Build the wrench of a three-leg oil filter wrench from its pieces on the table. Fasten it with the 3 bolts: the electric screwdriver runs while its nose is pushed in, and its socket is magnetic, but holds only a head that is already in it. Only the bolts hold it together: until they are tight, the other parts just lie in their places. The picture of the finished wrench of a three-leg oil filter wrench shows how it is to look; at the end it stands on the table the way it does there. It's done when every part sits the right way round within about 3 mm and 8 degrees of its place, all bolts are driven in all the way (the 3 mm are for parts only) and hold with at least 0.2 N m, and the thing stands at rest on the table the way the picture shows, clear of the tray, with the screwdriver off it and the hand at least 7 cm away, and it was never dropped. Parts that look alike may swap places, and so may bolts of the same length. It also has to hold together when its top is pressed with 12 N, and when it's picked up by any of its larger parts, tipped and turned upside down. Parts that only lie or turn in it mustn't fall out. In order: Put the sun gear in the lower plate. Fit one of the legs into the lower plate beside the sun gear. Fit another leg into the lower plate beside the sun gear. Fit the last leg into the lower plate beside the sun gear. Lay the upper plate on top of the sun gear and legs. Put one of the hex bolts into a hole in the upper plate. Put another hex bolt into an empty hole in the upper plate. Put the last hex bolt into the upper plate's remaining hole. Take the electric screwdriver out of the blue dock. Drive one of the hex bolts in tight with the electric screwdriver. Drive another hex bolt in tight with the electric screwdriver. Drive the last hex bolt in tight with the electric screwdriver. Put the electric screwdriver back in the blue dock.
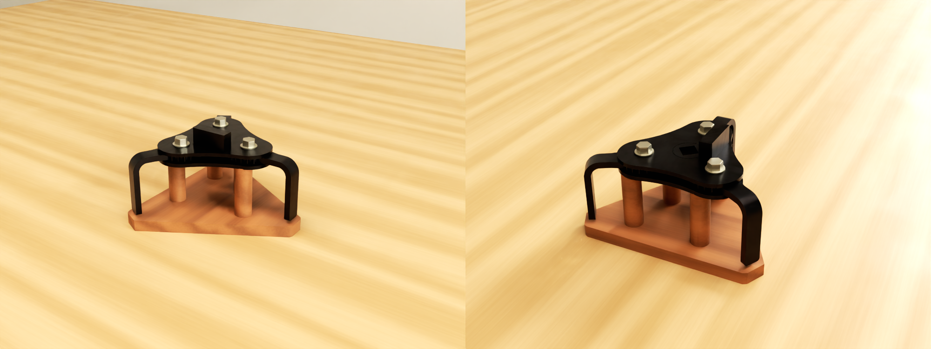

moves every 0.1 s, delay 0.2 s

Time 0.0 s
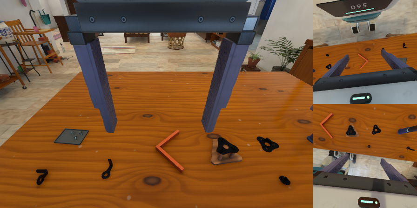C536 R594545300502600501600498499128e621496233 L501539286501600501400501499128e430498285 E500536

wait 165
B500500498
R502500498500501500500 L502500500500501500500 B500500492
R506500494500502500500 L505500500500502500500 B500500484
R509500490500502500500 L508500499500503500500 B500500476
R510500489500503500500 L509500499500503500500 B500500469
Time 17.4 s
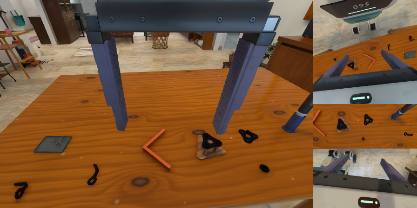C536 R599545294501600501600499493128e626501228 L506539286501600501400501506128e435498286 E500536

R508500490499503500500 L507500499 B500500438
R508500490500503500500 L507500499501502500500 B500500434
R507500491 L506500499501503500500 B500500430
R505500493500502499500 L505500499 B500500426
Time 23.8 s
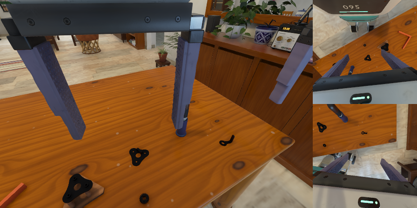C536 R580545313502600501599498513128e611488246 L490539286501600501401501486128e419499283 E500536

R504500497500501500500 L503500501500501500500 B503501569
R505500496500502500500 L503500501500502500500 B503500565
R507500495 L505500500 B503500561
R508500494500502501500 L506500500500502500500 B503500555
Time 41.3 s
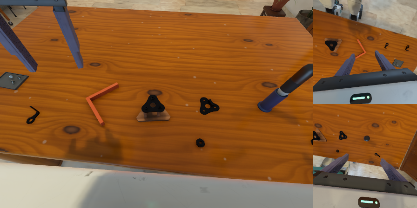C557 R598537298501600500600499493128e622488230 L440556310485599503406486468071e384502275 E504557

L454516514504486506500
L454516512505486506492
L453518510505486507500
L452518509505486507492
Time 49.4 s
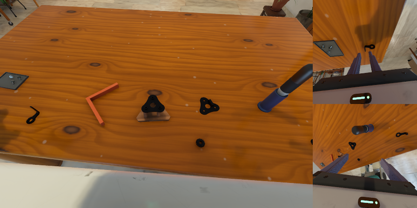C557 R589559293457590507557533425128e637530221 L338598312438578507489501401030e361535235 E504557

R461504507494501504500e498511530
R456500505494500502500e496508536 Le500504499
R459499504495500500500e495502534
R463500501495500498500e493498532
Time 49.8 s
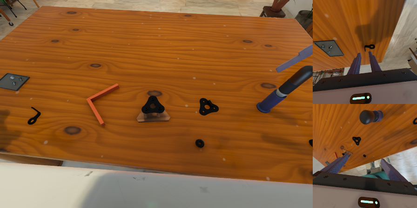C556 R571562295452588500554529421128e635537234 L338599312438578507489501401030e361535235 E504557

R465499499496500496500e492492531 Le500498500
R469499497497500494500e491487529
R472499496497500493500e490485528
R476499495498500492500e489481525 Le500502500
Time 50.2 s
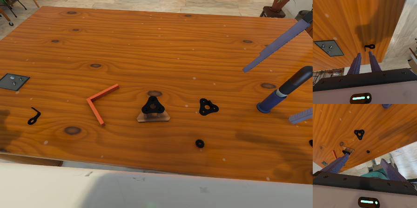C557 R556562295459591494555520419128e632534249 L338600312438578507489500401030e361535235 E504557

R481501495499501491500e488480522
R484500495499502490500e488479520
R488500495500503490500e488476517
R492502495501503490500e488477513
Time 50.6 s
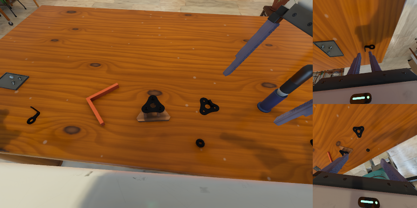C557 R547562293472596492556509418128e626524260 L338599312438578507489501401030e361535235 E504557

R494502496501503490500e488478510
R496501497502503490500e488478508
R498501497502503491500e490480506
R500501498502503492500e491482504
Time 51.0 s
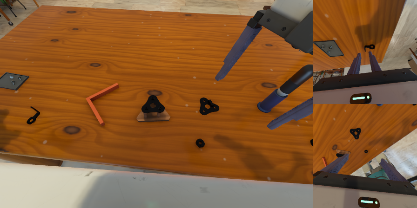C557 R544562291488599495553502415128e621514264 L338598312438578507489501401030e361535235 E504557

R501501499502503493500 Le500496501
R501501499501503495500
R502501499501502496500e495490500
R502501499501502497500
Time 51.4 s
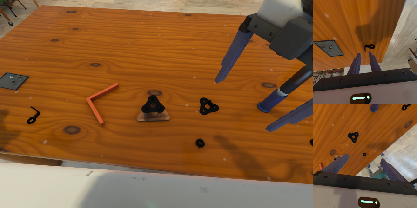C556 R544564290498600498549499413128e617508267 L338599312438578507489501401030e361535235 E504557

R500499499501501498500
hold
hold
hold
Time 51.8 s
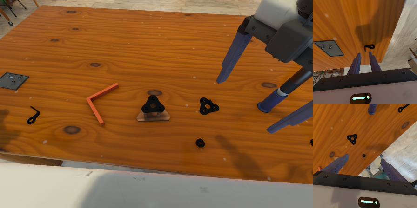C557 R545563290502600499547498412128e616505266 L338599312438578507489501401030e361535235 E504557

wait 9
R500501500500500500490
R500509500
R500521500500500500471
R501534500
R501544500500500500460
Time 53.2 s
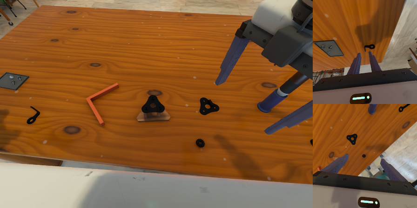C556 R545567290502600499547498412122e616507267 L338599312438578507489501401030e361535235 E504557

R500549499500500500479e503519505
R499550498500500500479
R499548499
R499545500501500501492
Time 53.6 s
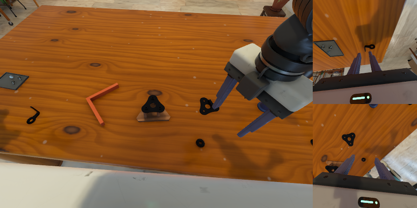C557 R545588290502600499547498412060e617516270 L338598312438578507489501401030e361535235 E504557

R499533500
R500519500500500500500
R500510500
R500506500e499499501
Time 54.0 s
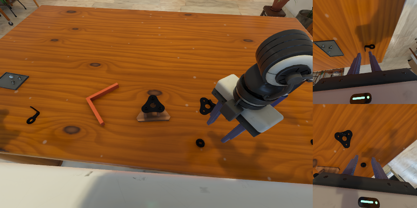C556 R545603290502600499547498412052e617523272 L338598312438578507489501401030e361535235 E504557

R500503500
R500501501
R500501501
hold
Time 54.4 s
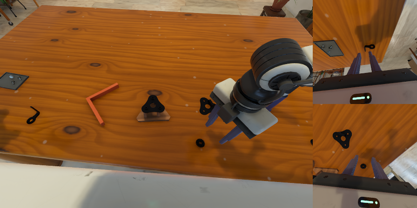C556 R545605290502600499547498412052e617523272 L338598312438578507489501401030e361535235 E504557

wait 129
R500500500500500500495
R494501497
R486504492500500500486
R479506488
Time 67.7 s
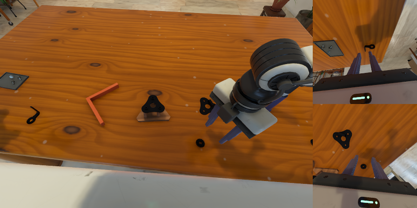C556 R543605289502600499547498412052e616523273 L338598312438578507489501401030e361535235 E504557

R475507486
R478509489
R485511492
R492510495
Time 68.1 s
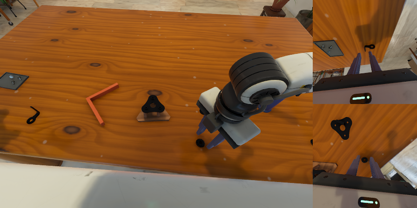C557 R534609284502600499547498412038e608525282 L338598312438578507489501401030e361535235 E504557

R497509498
R500506500
hold
hold
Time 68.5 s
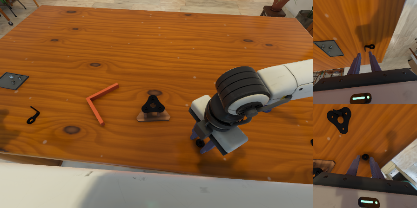C557 R532613283502600499547498412038e605527284 L338598312438578507489501401030e361535235 E504557

R500500500500500500462
hold
hold
hold
hold
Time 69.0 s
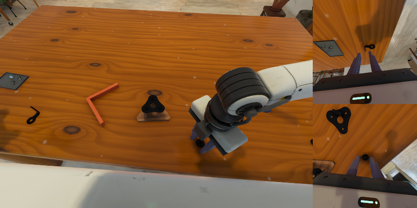C557 R532613283502600499547498412028e606527284 L338598312438578507489501401030e361535235 E504557

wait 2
R500495500
R501489500
R501483500
R500479500
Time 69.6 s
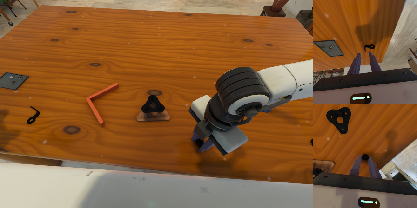C557 R532611283502600499547498412028e606526283 L338598312438578507489501401030e361535235 E504557

R500480500e501485497
R500484500
R499491500
hold
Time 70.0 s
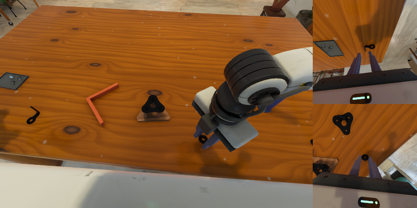C557 R532603283502600499547498412028e607520282 L338598312438578507489501401030e361535235 E504557

R500499500
hold
R500500500
hold
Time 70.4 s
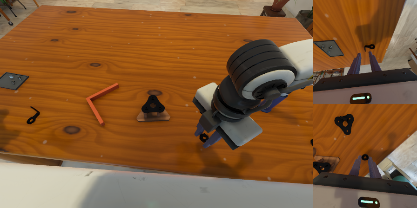C557 R532601283502600499547498412028e607520282 L338598312438578507489501401030e361535235 E504557

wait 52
R499495501500502500500
R496486503501506500500
R491478508501513500500
R485476514501524500500
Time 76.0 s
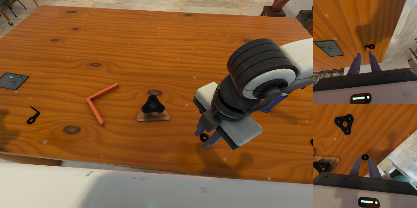C557 R532599283502600499545498411028e606518282 L338598312438578507489501401030e361535235 E504557

R481478519502532501500
R479482520502534501500
R478486520502535501500e478485509
R477489521503536502500
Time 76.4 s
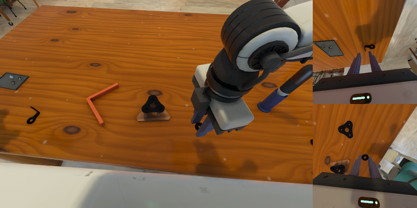C557 R525589290501600501507501400028e599512285 L338598312438578507489501401030e361535235 E504557

R477492521503536502500
R477494521502535502500
R477496520502535503500
R478497520503535503500e478491505
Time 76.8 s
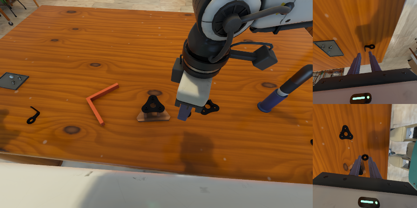C556 R515585299501600504454504411028e588508289 L338598312438578507489501401030e361535235 E504557

R478500520503535503500
R478503519503535503500
R479508518503535504500
R479514518503534504500
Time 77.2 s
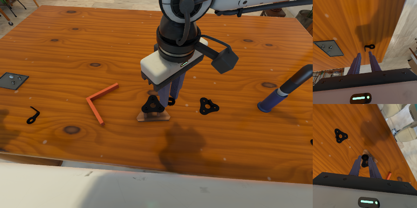C556 R505584308500600507415503448028e577505292 L338598312438578507489501401030e361535235 E504557

R482517515502528504500
R489516509501516503500
R496512505501507501500
R499507502501503500500
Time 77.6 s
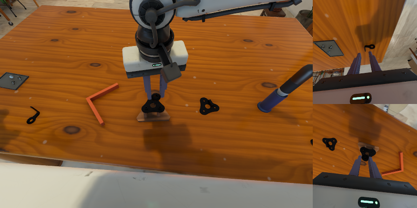C557 R497590315498599511400499491028e569507294 L338599312438578507489501401030e361535235 E504557

R499504501500501500500
R499503500
R500502500
hold
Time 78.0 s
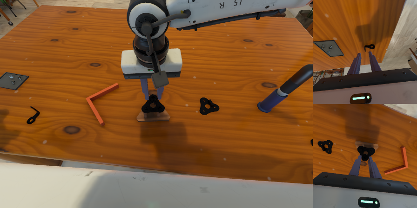C556 R497594316499599511400499495028e568509295 L338598312438578507489501401030e361535235 E504557

hold
hold
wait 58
R500505500500501500500
R500511500
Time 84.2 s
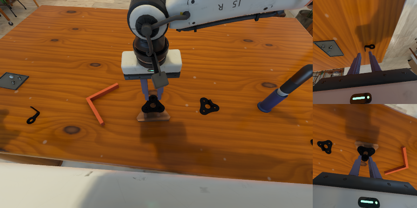C557 R497594316499599511400499495028e568509295 L338598312438578507489501401030e361535235 E504557

R499513500
R499511499
R500507499
R500505500
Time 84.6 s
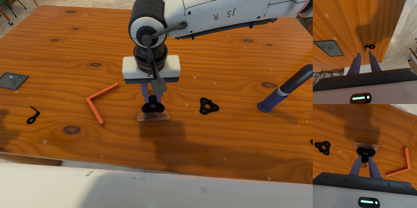C557 R496599316499599511400499496028e567511296 L338598312438578507489501401030e361535235 E504557

R500503500
R500502500
hold
R500501500
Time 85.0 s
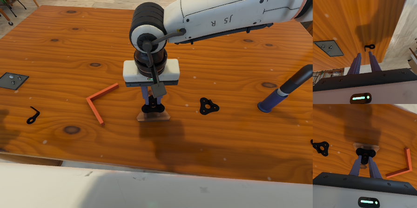C557 R496600316499599511400499496028e567512296 L338598312438578507489501401030e361535235 E504557

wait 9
R500501500
hold
R500501499
hold
R500501499
R500501498
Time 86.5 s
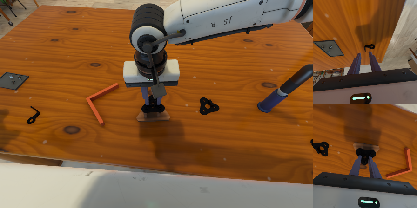C556 R496601315499599511400499496028e567512296 L338598312438578507489501401030e361535235 E504557

R500501498499500500500
R500501499498500500500
R500501499496500500500
R500501499495500500500
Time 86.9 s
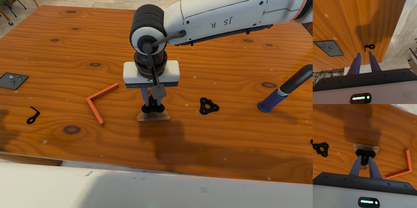C556 R496601315499600510400499496028e567512296 L338598312438578507489501401030e361535235 E504557

R500501500494500500500
R500501501493500500500
R500501501
R500501502499500500500
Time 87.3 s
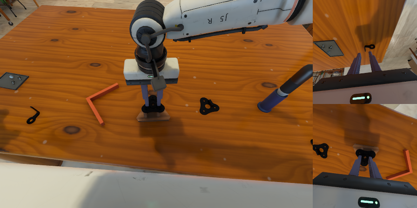C556 R496601315499600500400499496028e567515297 L338598312438578507489501401030e361535235 E504557

hold
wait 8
R499500502501500500515
R500500501500500500509
hold
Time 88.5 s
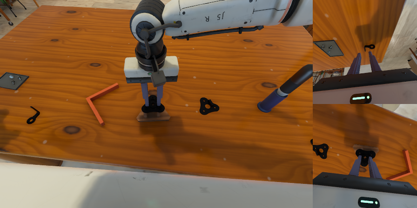C556 R496601315499600499400499496028e566516297 L338598312438578507489501401030e361535235 E504557

hold
hold
hold
R500498500
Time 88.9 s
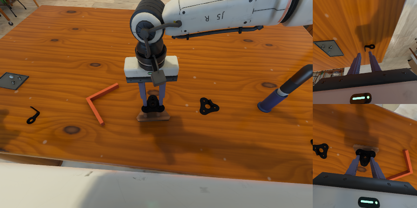C557 R496602315499600498400499496037e567516297 L338598312438578507489501401030e361535235 E504557

R500493500
R500486500500500500506
R500479500e500486496
R500476500
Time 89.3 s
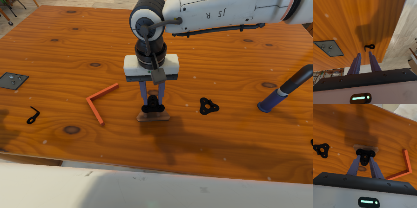C557 R496598315499600499400499496037e567514297 L338598312438578507489501401030e361535235 E504557

R500479500
R500485500
R500493500
R500498500
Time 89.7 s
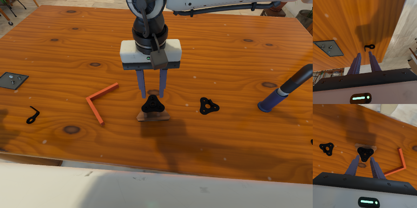C556 R496589315499600499400499496043e567509295 L338598312438578507489501401030e361535235 E504557

hold
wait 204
L497505500500500499494
L492513500
L487519500500500499486
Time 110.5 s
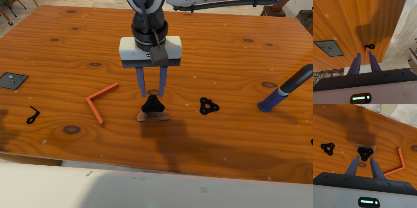C557 R496588315499600499400499496043e567509295 L338598312438578507489501401030e361535235 E504557

L484521500500500499500
L485519500
L490515501
L494510501
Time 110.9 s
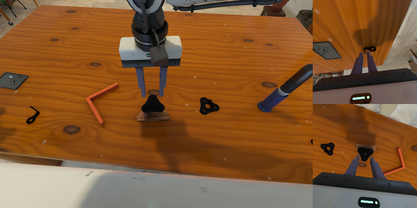C557 R496588315499600499400499496043e567508295 L332607312440579507490500401016e361535235 E504557

hold
hold
L500500500500500499484
L500500500
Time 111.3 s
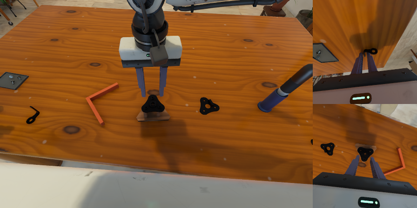C557 R496588315499600499400499496043e567509295 L330610312439579507490501401016e361535236 E504557

hold
hold
hold
hold
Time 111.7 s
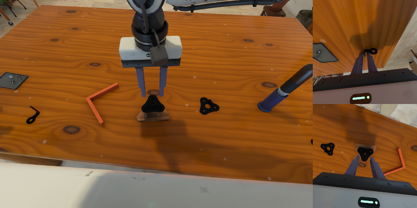C557 R496588315499600499400499496043e567509295 L330610312440580507490501401005e361535236 E504557

hold
hold
L500502500
L500497500
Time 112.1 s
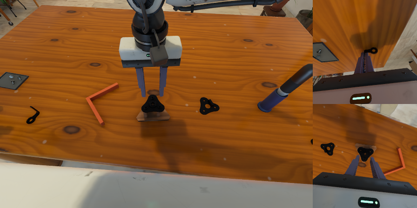C556 R496588315499600499400499496043e567509295 L330609312440580506489500401003e361535236 E504557

L501491501
L501483501
L500477500
L500480500
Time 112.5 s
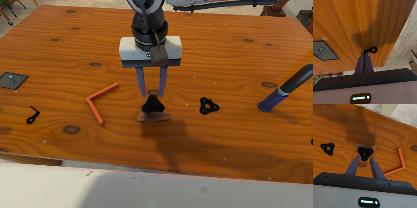C557 R496588315499600499400499496043e567509295 L330605313440580507489501401003e361535235 E504557

L500487500e500496499
L500493500
hold
hold
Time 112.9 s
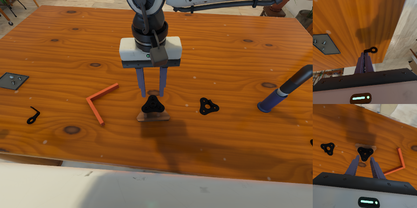C556 R496589315499600499400499496043e567509295 L330600312440580507490501401003e361536234 E504557

hold
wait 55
L500499500
R505494499500499500500 L505494501500501499500
R512486498500497500500 L513487503501501497500
